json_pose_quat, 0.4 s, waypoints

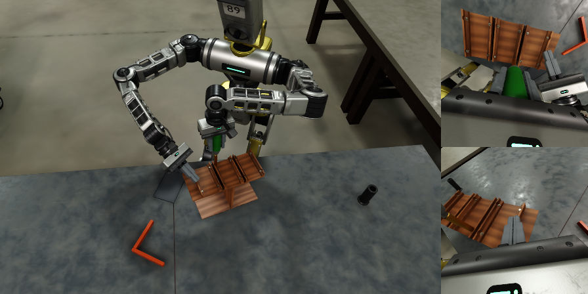R 532 6 980, 24 82 -52, 96 -28 0, 0. L 440 48 1078, 5 4 -100, 67 -74 0, 33. Base. Camera 1042 269 1880, -59 -20 -78, -36 93 3
{"right": {"position": [0.532, 0.006, 0.980], "rotation": [0.292, -0.697, -0.524, -0.393], "gripper": 0.000}, "left": {"position": [0.440, 0.048, 1.078], "rotation": [0.011, -0.934, -0.357, -0.029], "gripper": 0.033}, "base": [0.000, 0.000, 0.000]}

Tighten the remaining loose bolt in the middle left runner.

{"right": {"position": [0.531, 0.005, 0.972], "rotation": [0.291, -0.701, -0.526, -0.385], "gripper": 0.005}, "left": {"position": [0.440, 0.047, 1.086], "rotation": [0.010, -0.934, -0.356, -0.022], "gripper": 0.000}}
